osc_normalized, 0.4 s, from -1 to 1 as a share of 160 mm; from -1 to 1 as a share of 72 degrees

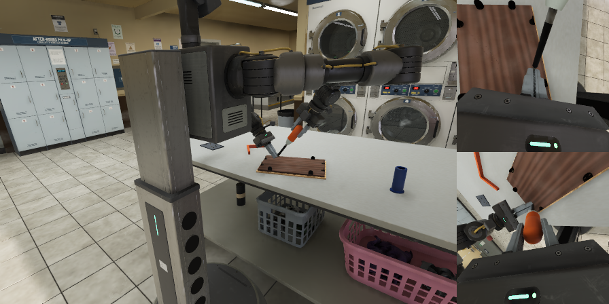R 463 -182 212, 0 58 -82, -17 -80 -57, 34. L 462 -71 77, -1 -66 -75, -100 1 1, 2. Base. Camera -520 -654 492, 70 63 -32, 66 -75 -5

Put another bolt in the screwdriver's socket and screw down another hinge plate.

[-0.006, 0.014, -0.010, 0.004, -0.040, 0.058, 0.56, 0.000, 0.000, 0.000, 0.000, 0.000, 0.000, 0.99, 0.000, 0.000, 0.000]
